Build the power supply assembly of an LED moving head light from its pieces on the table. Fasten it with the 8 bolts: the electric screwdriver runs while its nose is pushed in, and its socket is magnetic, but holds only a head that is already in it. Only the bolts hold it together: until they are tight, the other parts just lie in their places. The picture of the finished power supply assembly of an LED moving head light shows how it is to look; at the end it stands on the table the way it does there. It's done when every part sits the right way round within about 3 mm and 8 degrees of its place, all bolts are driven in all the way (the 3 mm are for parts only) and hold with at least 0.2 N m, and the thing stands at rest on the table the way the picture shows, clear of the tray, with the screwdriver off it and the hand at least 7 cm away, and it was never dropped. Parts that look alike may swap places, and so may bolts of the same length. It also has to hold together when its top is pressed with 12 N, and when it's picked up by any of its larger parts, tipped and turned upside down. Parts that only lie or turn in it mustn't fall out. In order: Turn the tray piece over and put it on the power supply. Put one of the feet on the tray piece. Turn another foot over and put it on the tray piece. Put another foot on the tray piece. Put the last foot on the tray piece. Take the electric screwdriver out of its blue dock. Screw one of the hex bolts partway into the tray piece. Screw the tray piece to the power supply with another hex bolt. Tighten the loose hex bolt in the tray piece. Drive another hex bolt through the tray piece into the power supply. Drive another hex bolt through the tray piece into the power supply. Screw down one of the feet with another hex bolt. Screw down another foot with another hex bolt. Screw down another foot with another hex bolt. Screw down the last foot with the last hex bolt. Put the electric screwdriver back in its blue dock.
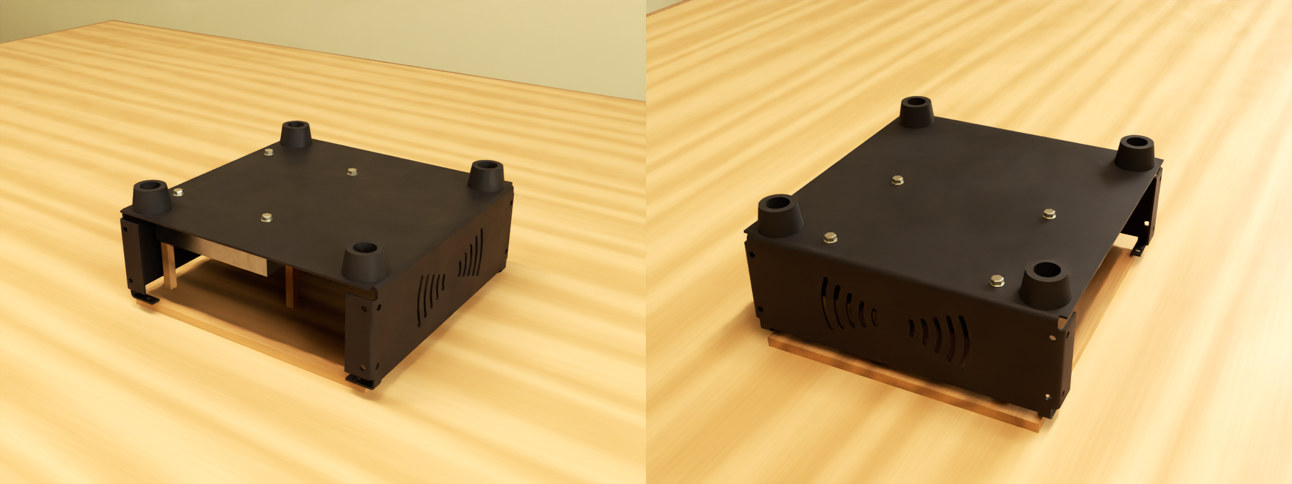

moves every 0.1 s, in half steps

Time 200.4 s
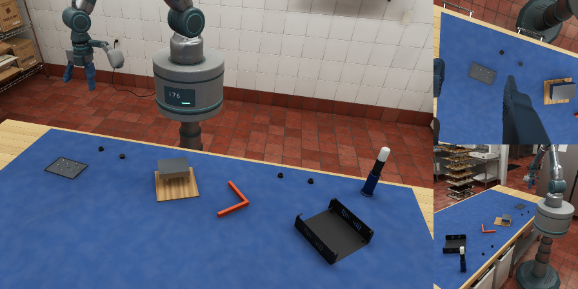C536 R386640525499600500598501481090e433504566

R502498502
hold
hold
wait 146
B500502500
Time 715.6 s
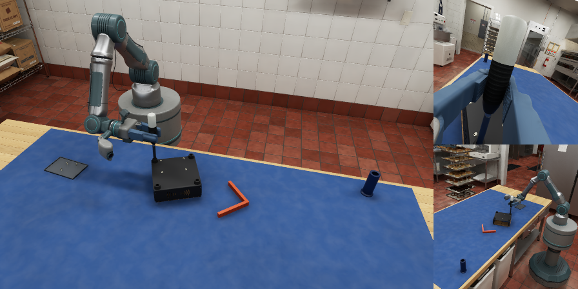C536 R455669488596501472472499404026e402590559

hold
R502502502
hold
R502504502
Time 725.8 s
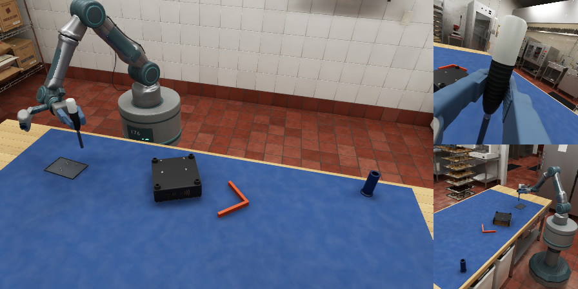C536 R377657486566504425425500434026e375582581

R392496499502522500500
R392502497500524502500
R398512496500524502500
R414538495500520500500
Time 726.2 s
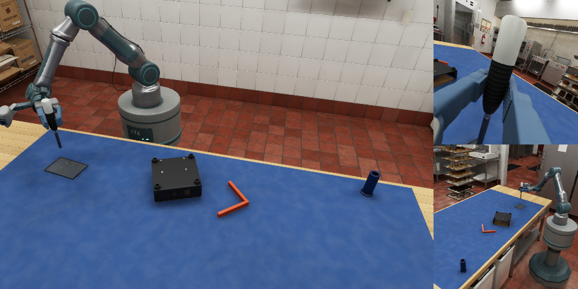C536 R354659486553504415415500447026e367585584

R434566497500516500500
R462588498500510500500
R486590501
R500574502
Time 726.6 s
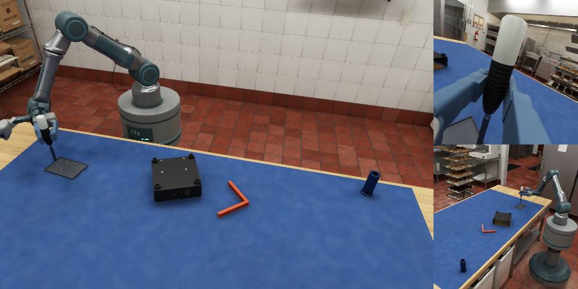C536 R347678485548504412412500452026e357596578

R502548502
R502520502
R502504502
hold
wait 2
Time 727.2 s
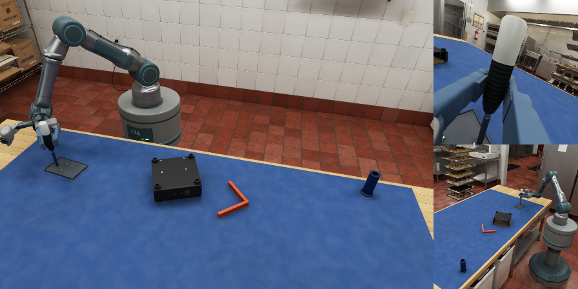C536 R347683485548504412412500452026e354600576

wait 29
R504498500
R510500501
R514502503
R516504504
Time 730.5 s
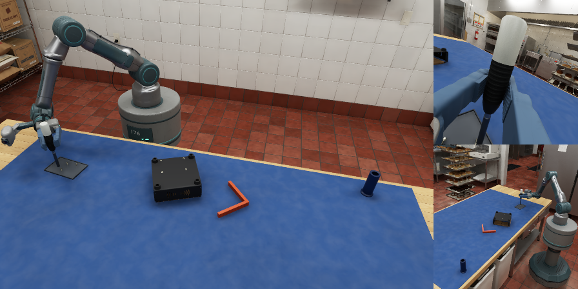C536 R348683486548504412412500452026e354600575

R514502503
hold
hold
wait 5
R502498500
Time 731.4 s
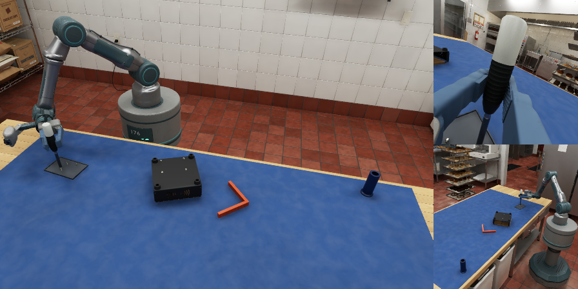C536 R349684486548504412412500452026e354600575

R502498498
R502500498
hold
R502500500
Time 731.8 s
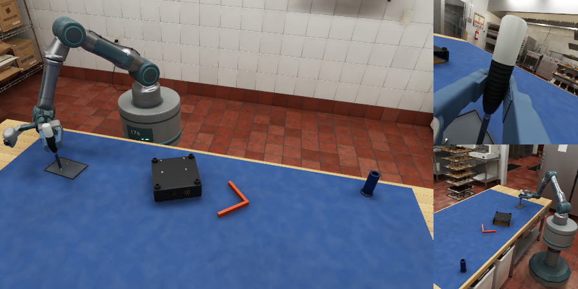C536 R349685485548504412412500452026e354601575

R502500500
R502500500
R502500500
hold
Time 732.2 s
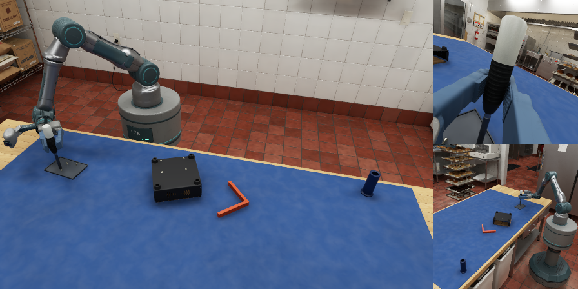C536 R349685485548504412412500452026e354601574

R504498500
R504498500
R504500500
R502496502
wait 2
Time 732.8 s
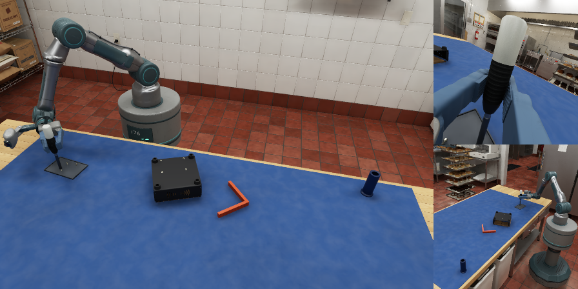C536 R350686485548504412412500452026e354601574

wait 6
R504498502
R508500501500496500500
R516500502500490500500
R528500501500478500500
R540500500500470500500
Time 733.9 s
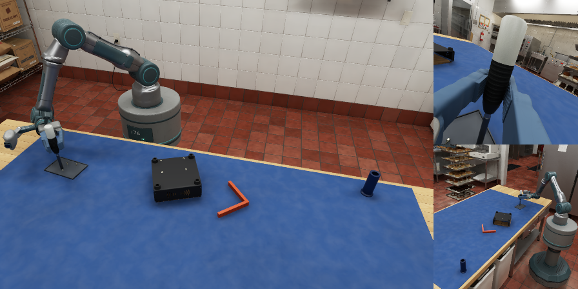C536 R352686485555504417417500445026e354603573

R546500501500464500500
R548498501500464498500
R548498503500462498500
R548498505500462500500
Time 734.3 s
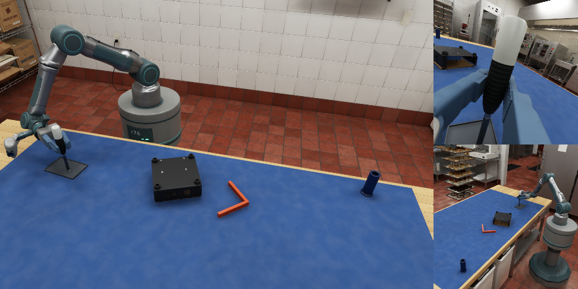C536 R362686485575505434434500425026e354608568

R548498505500464500500
R544498504500466498500
R536498506500470498500
R528498505498478500500
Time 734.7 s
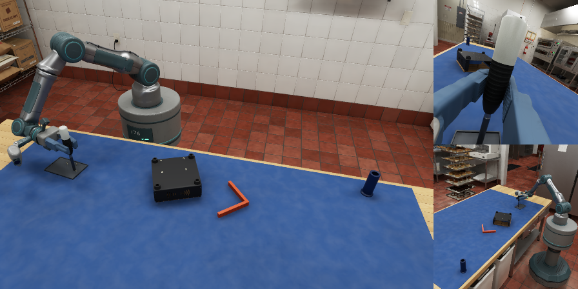C536 R370686485589505455455501411026e355613562

R516498504498490500500
hold
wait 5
R502498500
R502490502
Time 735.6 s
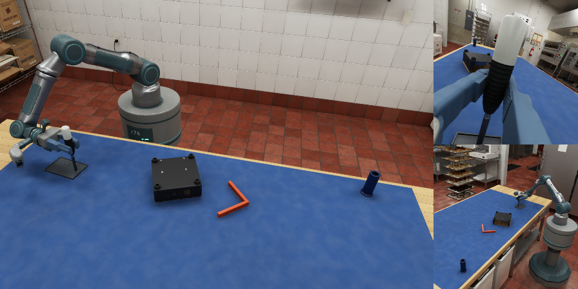C536 R372686485591505460459501409026e355614561

R504480502
R515480510495492512500
R530488517492482523500
R542500524488472535500
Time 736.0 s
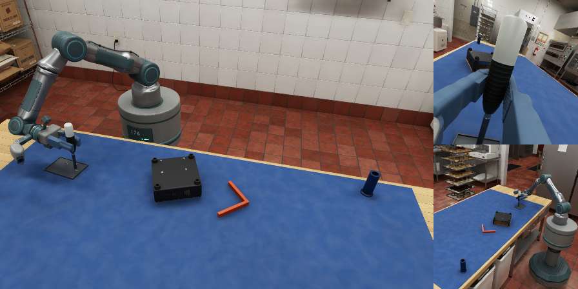C536 R375683487593511465465495406026e358610562

R545510531486464541500
R544514541482458540500
R540518546482458538500
R531522549482456538500
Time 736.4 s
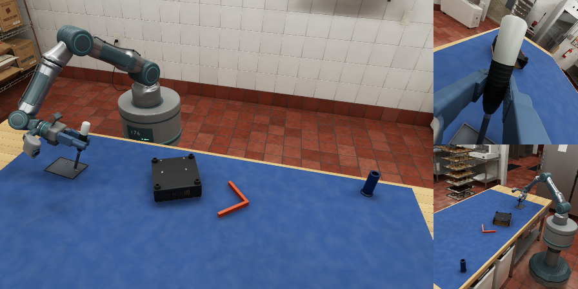C536 R383687495593535489497477403026e366604561

R521524550480454536500
R511524553481452532500
R503526555481452530500
R492526556481450530500
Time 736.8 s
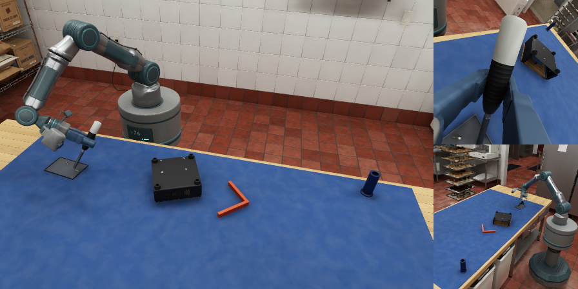C536 R386693506581557512537467413026e373598562

R487528553481448528500
R477526550483446524500
R469524547484446522500
R464522543484446522500
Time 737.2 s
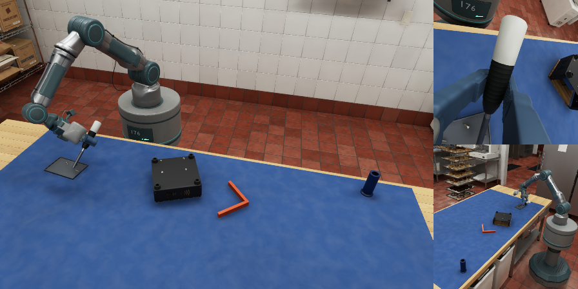C536 R381699516560574532573467440026e378595562

R460520538486444521500
R455518532488444521500
R449516527488444519500
R444512520488442517500
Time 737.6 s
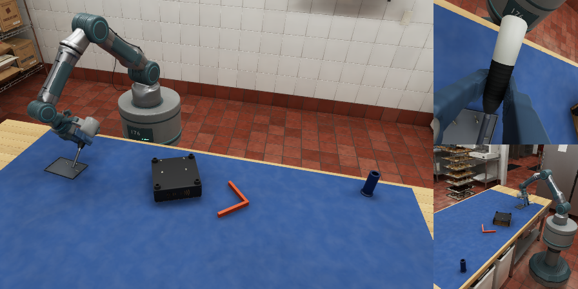C536 R371704523533584543594474479026e382592563

R438508516490442515500
R437506508492442515500
R438502502494440516500
R440498494496440516500
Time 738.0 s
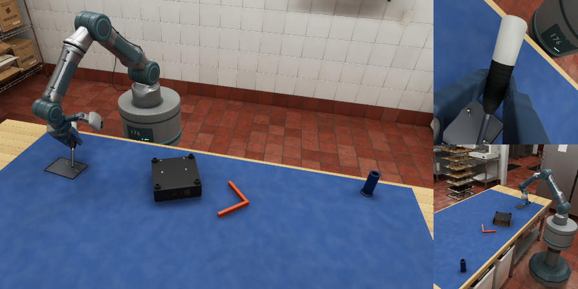C536 R358706525504589546596484523026e385590564

R441494484497442514500
R444492476499442514500
R445490468501440514500
R451488463503440514500
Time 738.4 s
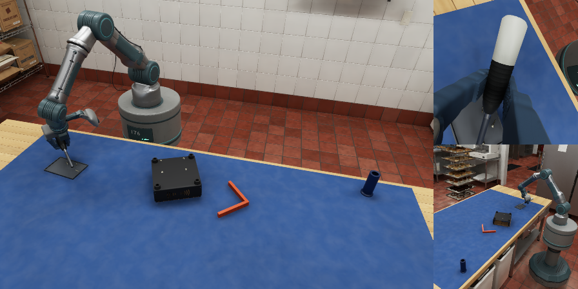C536 R345705520476588541578492562026e388590563

R456484459505440515500
R462482458505444515500
R468484457505448513500
R482494464505460511500
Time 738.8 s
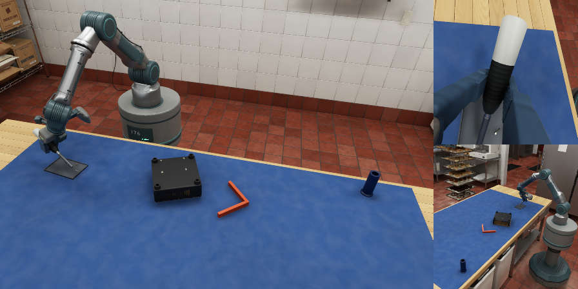C536 R337702510454584529547495588026e391590562

R490504477503476506500
R497506492500488504500
R500500498
hold
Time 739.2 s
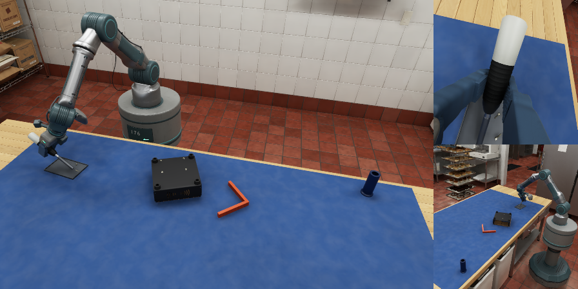C536 R335703507448582525536495593026e392590561

hold
hold
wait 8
R502498498500498500500
R502500496500494500500
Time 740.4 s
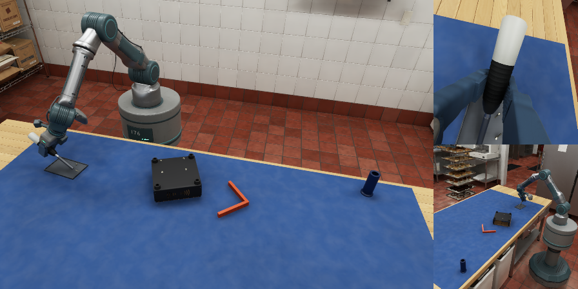C536 R335703507448582525536495593026e392590561

R504502496500494500500
R504500498500496500500
R504500500
R502500500
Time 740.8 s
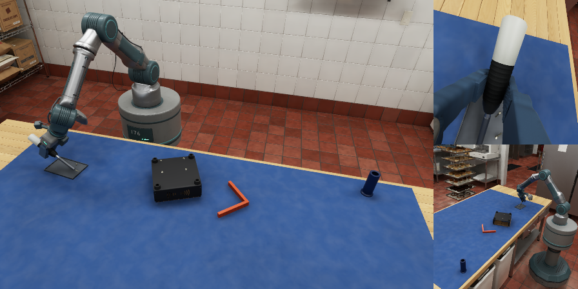C536 R336704506447582523533494594026e392591561

hold
hold
R502498502
R502500502
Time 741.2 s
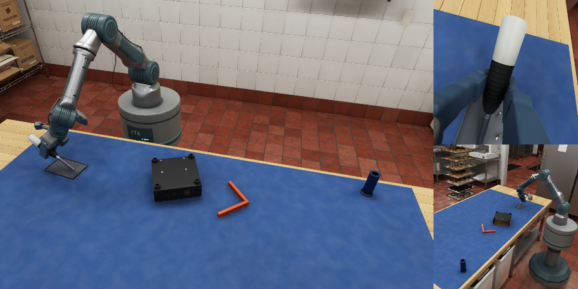C536 R336704506447582523533495594026e392591560

R502502500
R500500500
R500496502
hold
hold
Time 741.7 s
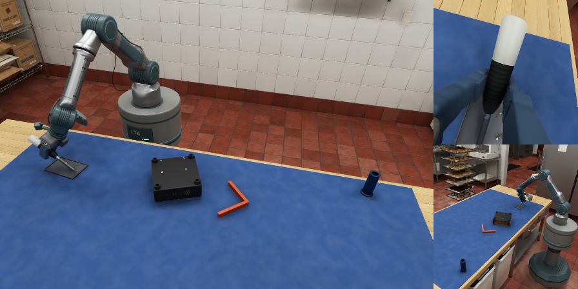C536 R336705506447582523533495594026e392591560

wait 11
R504496502
R508496503500500502500
R510496501
R510496501
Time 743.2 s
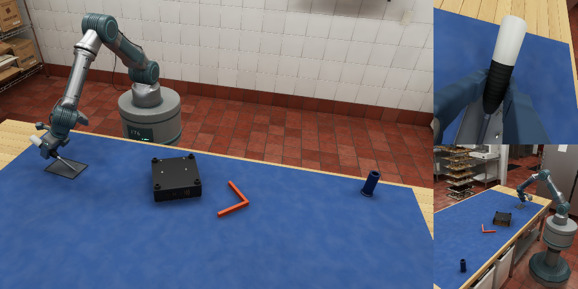C536 R337705506447581523533495594026e393591560

R508498501
R506496501
R506496499
R506496499
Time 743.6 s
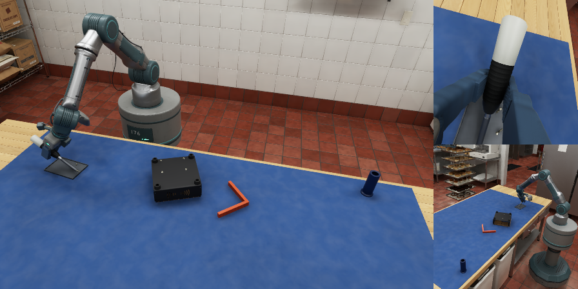C536 R338705505447581523533495594026e393591560

R508496501
hold
R506496501
hold
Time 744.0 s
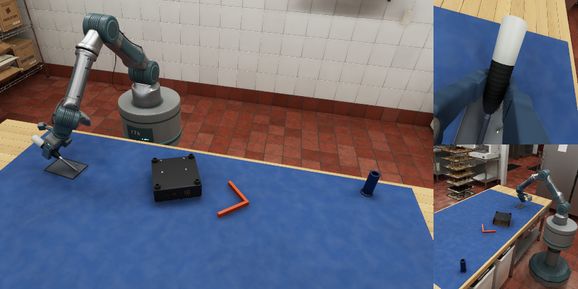C536 R339705505446581523533495594026e394591560

hold
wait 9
R504502500498500496500
R502510500495500487500
R498516502494500481500
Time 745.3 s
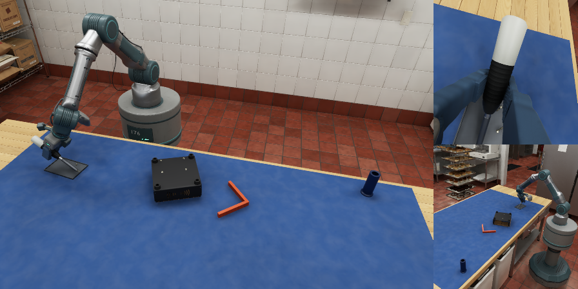C536 R339706505448582523533495594026e393591560

R496518502492500479500
R498520502492500479500
R498520504492500479500
R498520504494500479500
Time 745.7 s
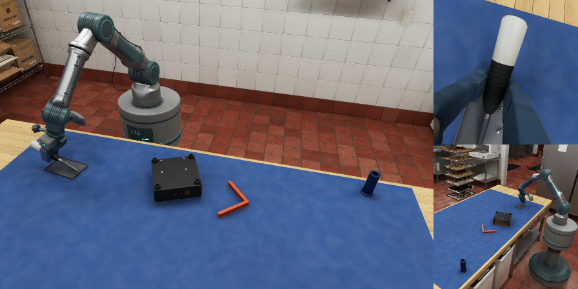C536 R337711506463591518532494595026e388591562

R498518504496500481500
R500512502495500487500
hold
R498496502
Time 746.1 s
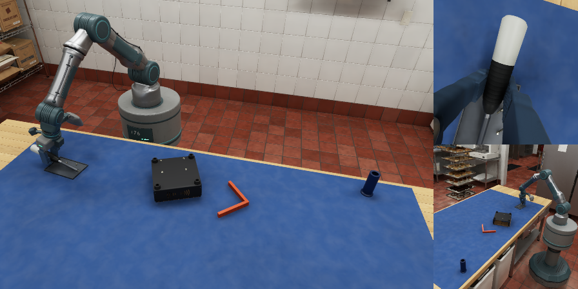C536 R337714506473595515531494595026e384592563

R490492503
R483492506500500500500
R479492508
R483494508
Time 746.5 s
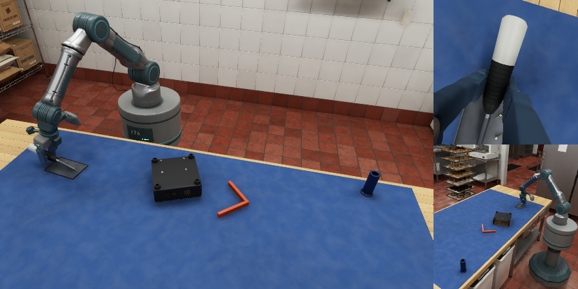C536 R333714507473595515531494595026e383592563

hold
hold
hold
hold
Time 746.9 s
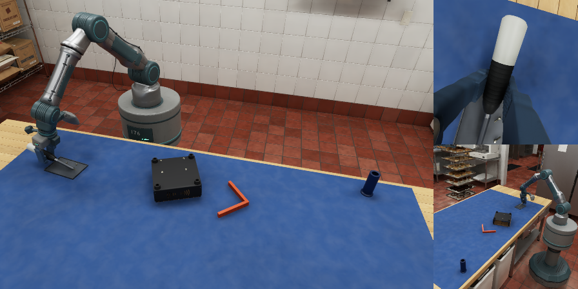C536 R332714508472595515531494595026e382592563

hold
hold
hold
hold
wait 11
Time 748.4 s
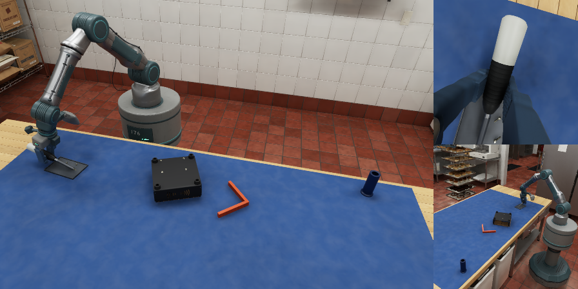C536 R332714508472595515531494595026e382592563

hold
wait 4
R500480500
R498456502
R498428502
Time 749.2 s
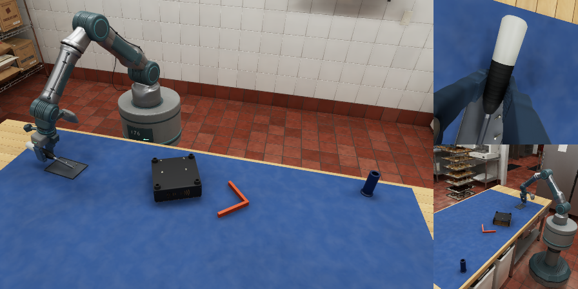C536 R332710507472595515531494595026e383590565

R502410502
R508400503498504498500
R516402506496510496500
R539430514495524489500
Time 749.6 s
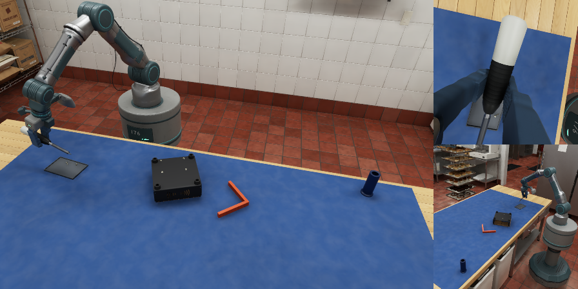C536 R333693508474595515533495594026e386583573

R570470523490540481500
R590502525488548477500
R600518524490552475500
R607524519495552473500
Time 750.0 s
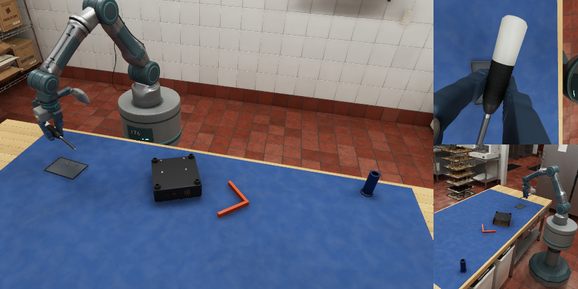C536 R350689513493599513562494578026e390578579

R611520515497552472500
R615512512499552472500
R618506508501552470500
R618502502503550470500
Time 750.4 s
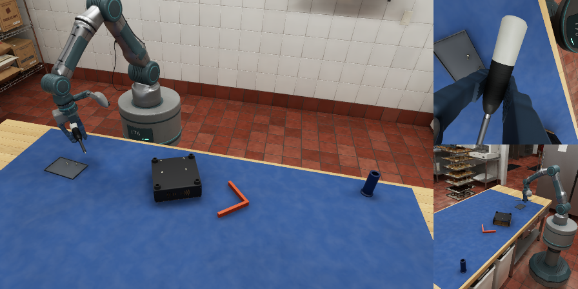C536 R374693515517598509585480549026e393576581

R619500496507548471500
R617496492509548471500
R614488485511548471500
R610480481513546471500
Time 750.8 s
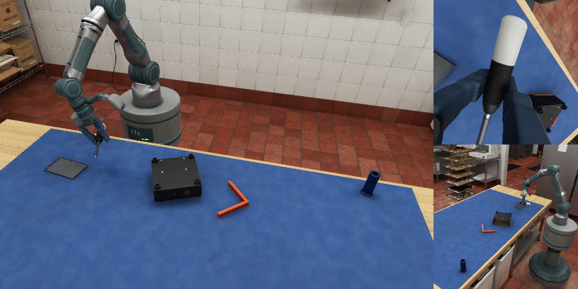C536 R398692512539592505590460515026e397575581

R609474477515546469500
R607470473517546470500
R606464468519544470500
R602460462521542468500
